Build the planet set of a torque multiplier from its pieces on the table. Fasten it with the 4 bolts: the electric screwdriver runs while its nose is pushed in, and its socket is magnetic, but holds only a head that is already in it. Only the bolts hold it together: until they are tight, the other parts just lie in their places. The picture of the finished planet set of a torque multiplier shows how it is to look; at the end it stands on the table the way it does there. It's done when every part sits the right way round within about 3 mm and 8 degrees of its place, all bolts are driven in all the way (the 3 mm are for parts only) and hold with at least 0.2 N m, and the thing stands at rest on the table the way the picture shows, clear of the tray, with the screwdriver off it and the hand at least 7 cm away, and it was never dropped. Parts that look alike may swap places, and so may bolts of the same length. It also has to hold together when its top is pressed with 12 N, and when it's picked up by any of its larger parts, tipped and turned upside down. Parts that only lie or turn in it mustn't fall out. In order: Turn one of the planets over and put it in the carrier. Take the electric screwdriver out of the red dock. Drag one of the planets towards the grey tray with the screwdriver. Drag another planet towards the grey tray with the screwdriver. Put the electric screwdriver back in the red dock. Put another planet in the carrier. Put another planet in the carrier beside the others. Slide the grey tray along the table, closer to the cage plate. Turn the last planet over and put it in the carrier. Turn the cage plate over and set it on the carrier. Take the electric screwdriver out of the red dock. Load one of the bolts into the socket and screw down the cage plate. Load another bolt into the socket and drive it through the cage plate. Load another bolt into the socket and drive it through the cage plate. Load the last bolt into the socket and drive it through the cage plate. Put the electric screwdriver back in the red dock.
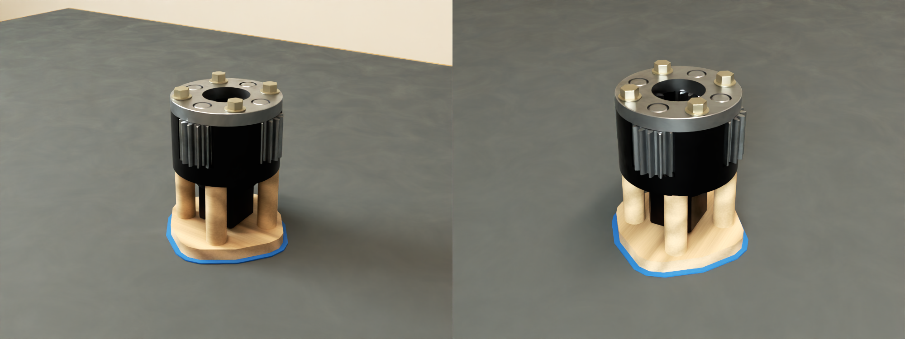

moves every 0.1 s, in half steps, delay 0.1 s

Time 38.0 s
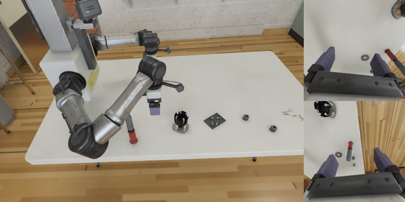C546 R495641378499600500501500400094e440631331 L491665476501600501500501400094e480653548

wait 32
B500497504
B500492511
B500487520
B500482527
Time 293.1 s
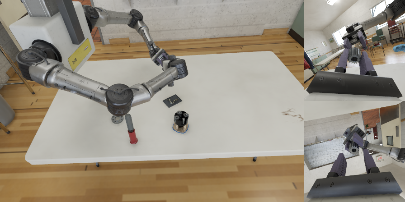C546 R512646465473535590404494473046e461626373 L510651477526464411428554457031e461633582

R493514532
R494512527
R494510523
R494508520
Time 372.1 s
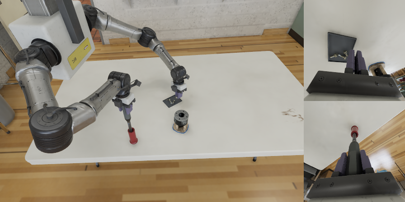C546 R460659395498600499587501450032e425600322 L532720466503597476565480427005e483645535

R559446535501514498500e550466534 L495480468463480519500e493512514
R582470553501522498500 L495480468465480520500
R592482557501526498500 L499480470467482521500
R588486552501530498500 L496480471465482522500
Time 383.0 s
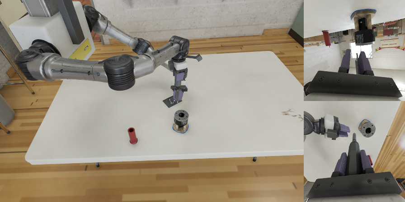C546 R525652436501600501526500404032e467597378 L526703446478546414582461458022e473660532

R507494493 L495510521502534436500
R508500488502500501500 L495510518502536436503
R509500487 L494510515503538439495
R511498483502500501500 L494512515502540441500
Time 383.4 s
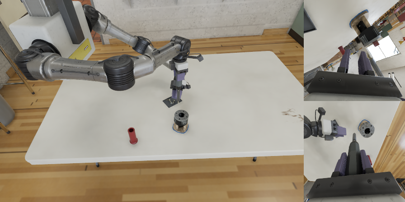C546 R526651434501600502526501404032e466597378 L525705451480557421542432440025e473659536

R511496481503500502500 L494510515503542442500
R510496478505500503500 L493512517503542442504e504490519
R510498478 L493510514504544445500
R512498479504500501500 L494508515505548446500
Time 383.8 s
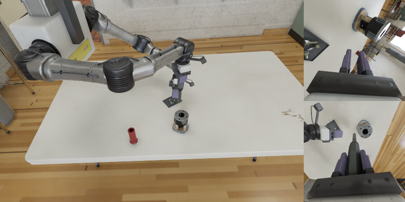C546 R529651429499600504526504404032e466598376 L523708454483568428489426433019e473658540

R512496479506500502500 L493508514504550447500
R512496479506500502500 L492510512505550450500
R511498481503500502500 L491512513506552451503
R511500483503500502500 L493510514506554451500
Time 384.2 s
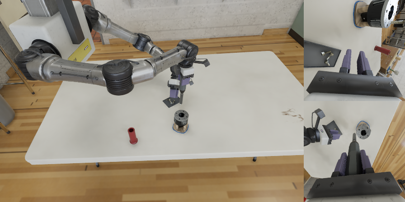C546 R531651425497600508526508404032e466600374 L522710457485577438439443445019e473656542

R509498487503500502500 L493510514507556454500
R508498488503500502500 L493512514508556457500
R508498488 L491510513506558458503
R507500490502500501500 L493508514508560460494e510484507
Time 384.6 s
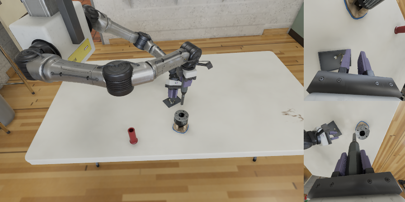C546 R533651422496599510526511404032e466601374 L520713460488584448407472476022e474655543

R504498493 L493510514509562462500
R504498493503500499500 L494510515509562465500
R504498491 L493510514511562466504
R504500491502500501500 L493512514511564469500
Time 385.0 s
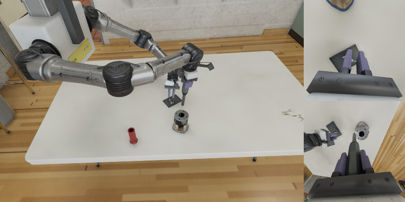C546 R534652420495599512526513404032e465601374 L519715463490591460402499521016e476652544

R504498493 L493512514510564471500
R504498493 L494508513511566473500
R504498493 L490510515512566475500
R504498493502500501500 L490512515513568477503e513482499
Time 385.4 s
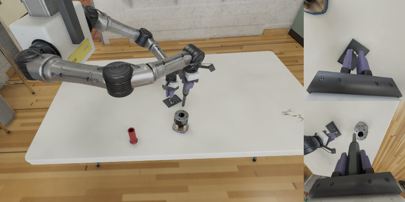C546 R535652419495599512526513404032e465602374 L517717466493596474430514570019e478649544

R504498493 L492512516513568480500
R506500495 L493512517515568481495
R506502495 L489514517516568484500
R503504495 L488516518515570486500
